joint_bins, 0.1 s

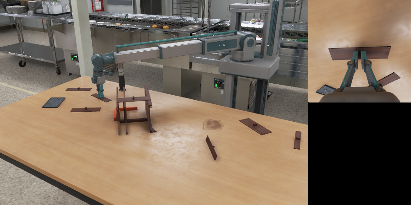R joints 41 88 270 272 1 -88 -29, 806 -657 21, 1 0 -100, 22 98 0, 7. Torso joints 555. Base. Camera 2146 646 763, -76 -51 -40, -54 84 -3

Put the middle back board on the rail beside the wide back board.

128 129 128 128 128 127 128 0 128 128 128 128
